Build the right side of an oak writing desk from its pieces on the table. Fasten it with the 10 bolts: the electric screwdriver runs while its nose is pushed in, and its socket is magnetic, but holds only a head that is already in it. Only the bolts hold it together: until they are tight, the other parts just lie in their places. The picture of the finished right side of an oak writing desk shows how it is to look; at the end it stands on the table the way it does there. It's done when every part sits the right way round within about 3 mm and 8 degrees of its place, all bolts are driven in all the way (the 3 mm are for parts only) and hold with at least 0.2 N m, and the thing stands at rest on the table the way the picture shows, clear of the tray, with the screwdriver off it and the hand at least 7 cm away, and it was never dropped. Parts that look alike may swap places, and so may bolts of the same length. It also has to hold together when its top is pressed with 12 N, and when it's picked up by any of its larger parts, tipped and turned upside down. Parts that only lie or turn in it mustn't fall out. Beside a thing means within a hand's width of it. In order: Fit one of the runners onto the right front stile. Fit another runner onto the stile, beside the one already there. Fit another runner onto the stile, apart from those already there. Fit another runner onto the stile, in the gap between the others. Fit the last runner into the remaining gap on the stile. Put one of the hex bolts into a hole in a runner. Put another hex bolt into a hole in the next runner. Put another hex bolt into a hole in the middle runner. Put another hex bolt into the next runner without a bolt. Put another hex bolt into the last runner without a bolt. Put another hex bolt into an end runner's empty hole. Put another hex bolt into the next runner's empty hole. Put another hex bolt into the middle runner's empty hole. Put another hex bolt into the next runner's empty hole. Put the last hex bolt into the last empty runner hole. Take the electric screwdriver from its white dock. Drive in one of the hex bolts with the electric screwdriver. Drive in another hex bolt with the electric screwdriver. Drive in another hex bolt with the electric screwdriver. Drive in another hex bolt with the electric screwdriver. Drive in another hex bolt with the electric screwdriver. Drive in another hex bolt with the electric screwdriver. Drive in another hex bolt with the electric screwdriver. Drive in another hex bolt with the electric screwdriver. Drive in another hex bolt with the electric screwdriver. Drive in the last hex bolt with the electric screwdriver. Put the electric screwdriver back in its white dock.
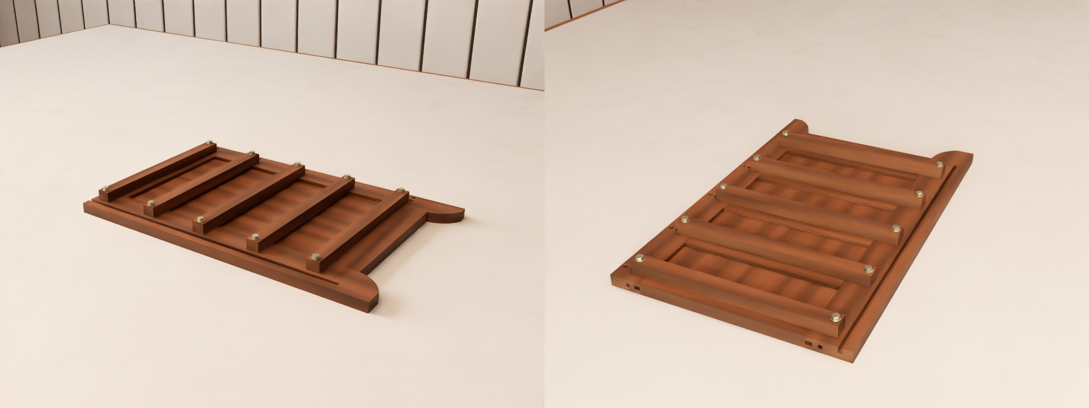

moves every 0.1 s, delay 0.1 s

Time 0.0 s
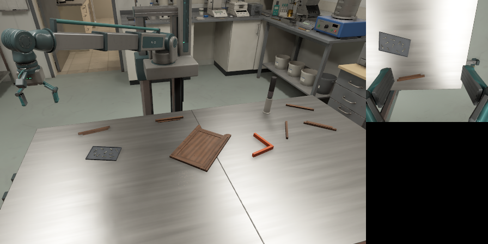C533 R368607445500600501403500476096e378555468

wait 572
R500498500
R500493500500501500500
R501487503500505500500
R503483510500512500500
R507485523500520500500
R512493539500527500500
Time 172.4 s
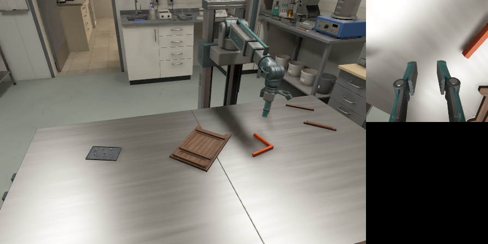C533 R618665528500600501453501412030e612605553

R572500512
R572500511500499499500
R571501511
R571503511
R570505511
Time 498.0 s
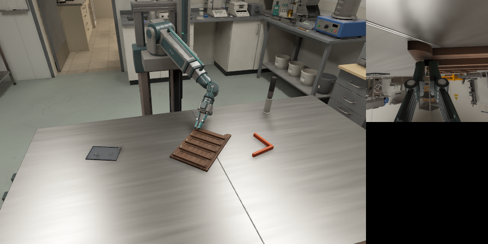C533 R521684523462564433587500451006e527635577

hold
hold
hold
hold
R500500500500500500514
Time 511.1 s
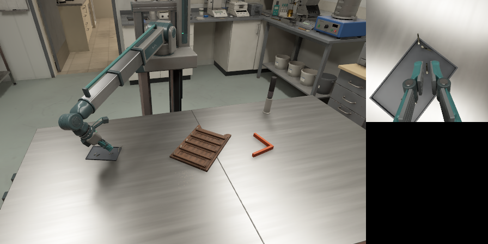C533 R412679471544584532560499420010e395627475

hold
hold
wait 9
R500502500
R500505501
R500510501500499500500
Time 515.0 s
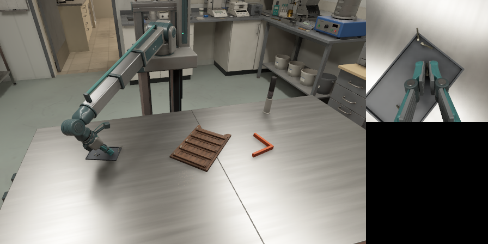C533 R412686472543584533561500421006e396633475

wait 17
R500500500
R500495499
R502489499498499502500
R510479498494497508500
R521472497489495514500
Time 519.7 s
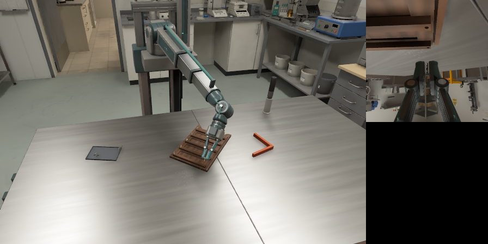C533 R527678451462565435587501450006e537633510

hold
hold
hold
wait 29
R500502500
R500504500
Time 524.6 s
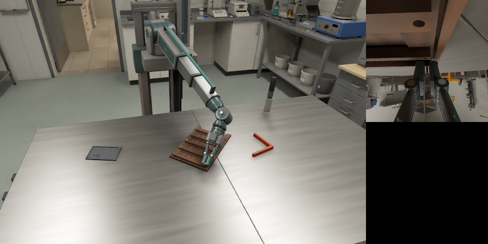C533 R526684451462564434587501451006e537639510

hold
hold
hold
hold
hold
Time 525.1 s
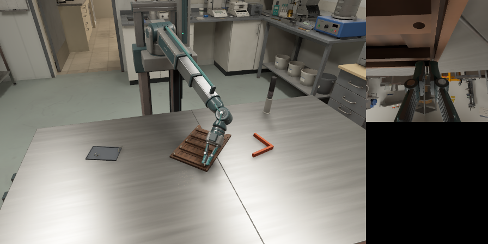C533 R526684452462564434587501451006e537639510

R500500499500500500514
R500500499500500500504
hold
hold
hold
hold
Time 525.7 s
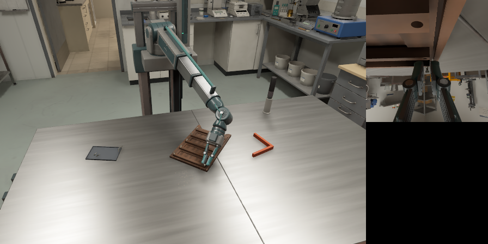C533 R526684451462564434587501451010e537639510

hold
hold
hold
hold
hold
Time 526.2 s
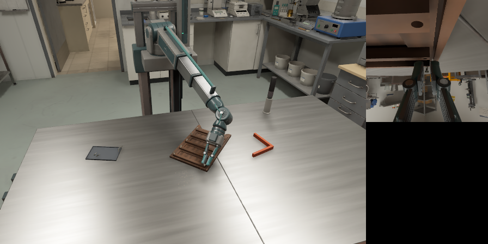C533 R526684451462564434587501451010e537639510

hold
hold
hold
hold
hold
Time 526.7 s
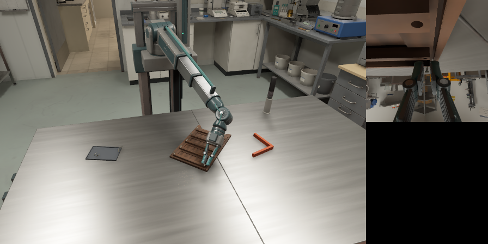C533 R526684451462564434587501451010e537639510

hold
hold
hold
hold
hold
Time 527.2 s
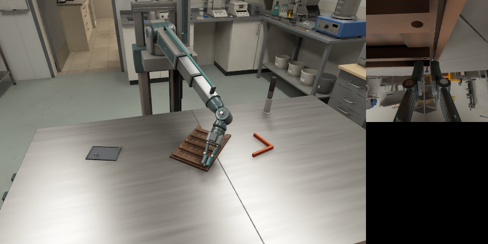C533 R526684451462564434587501451010e537639510

hold
hold
hold
hold
hold
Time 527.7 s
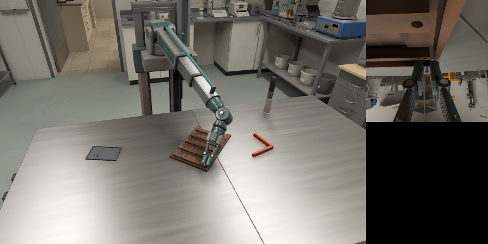C533 R526684451462564434587501451010e537639510

hold
hold
hold
hold
hold
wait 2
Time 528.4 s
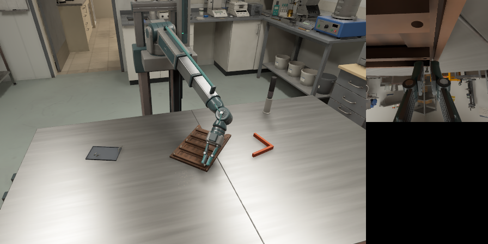C533 R526684451462564434587501451010e537639510

hold
hold
hold
hold
hold
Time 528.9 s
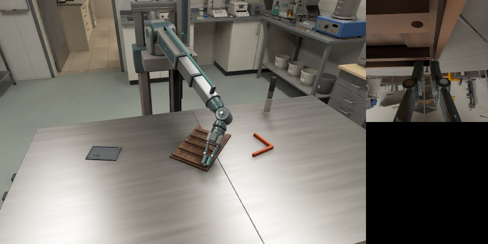C533 R526684451462564434587501451010e537639510

hold
hold
hold
hold
hold
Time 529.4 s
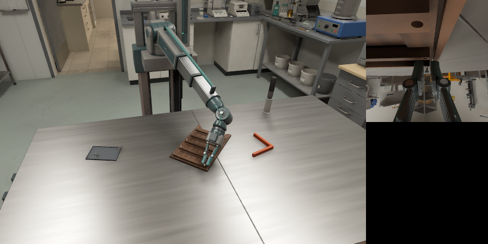C533 R526684451462564434587501451010e537639510

hold
hold
hold
hold
hold
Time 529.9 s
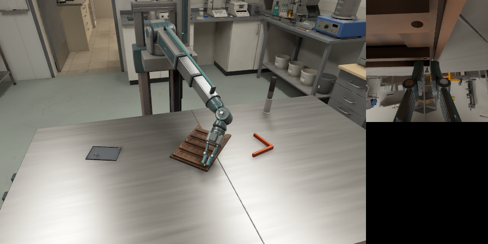C533 R526684451462564434587501451010e537639510

hold
hold
hold
hold
hold
hold
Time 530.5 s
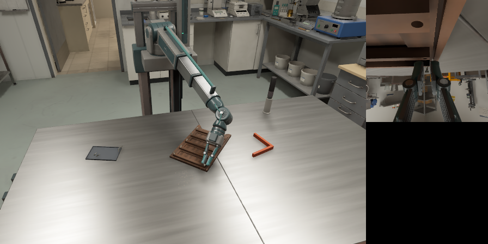C533 R526684451462564434587501451010e537639510

hold
hold
hold
hold
hold
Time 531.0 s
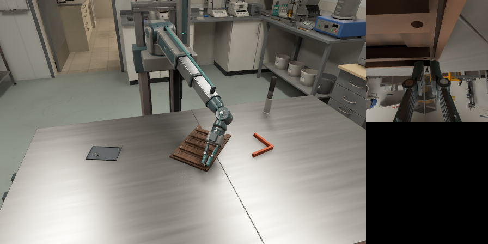C533 R526684451462564434587501451010e537639510

hold
hold
hold
hold
hold
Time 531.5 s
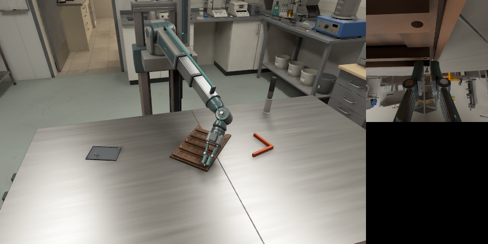C533 R526684451462564434587501451010e537639510

hold
hold
hold
hold
hold
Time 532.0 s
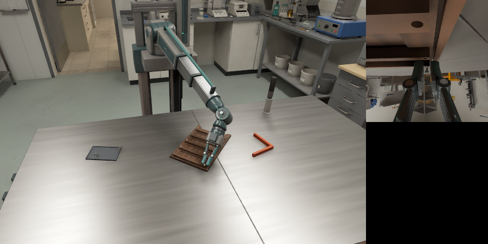C533 R526684451462564434587501451010e537639510

hold
hold
hold
R500499500500501500505
R499494500500502500500
R497489500501507500500
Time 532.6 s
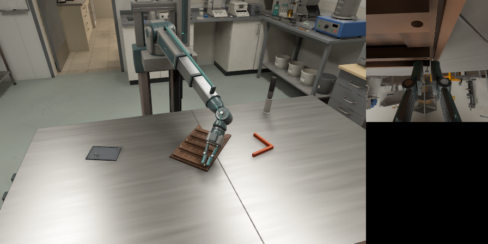C533 R526684451461564434587501450015e537639509

R493485502502520498497
R489483504504534497500
R484484505505544495500
R480485506505549494507
R474487508504550494500
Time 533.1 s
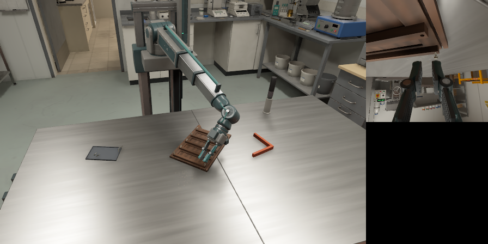C533 R522678453442569458559501419015e543631498

R470488509504551493500
R466489509503551493500
R463489508502551493500
R460491508501551493500
R458492508500551493500
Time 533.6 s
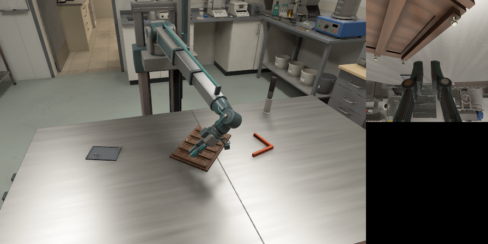C533 R509674456435576504495501400012e535624476

R456494509498551493500
R454495509497551493500
R453496510496550494500
R452495509496550494500
R451494510495550495500
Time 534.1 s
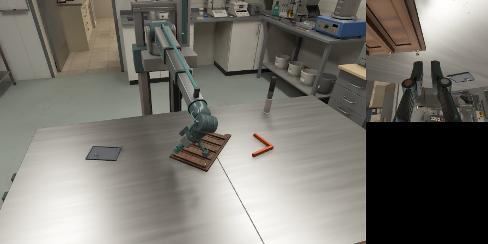C533 R491672459459582539432501426012e508620462

R451494510494550495500
R450494510493550496500
R449495508493550497500
R448496506493550499500
R446497506493550500500
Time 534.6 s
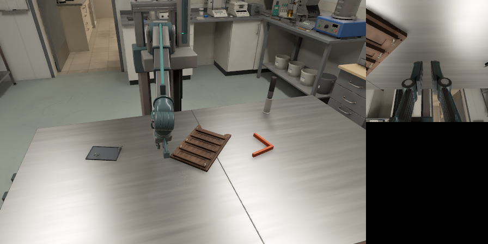C533 R471669462494588547401501486012e473615461

R445499506493550501500
R445500506493550502500
R446501506493550503500
R447502506493550504500
R447503505493550504500
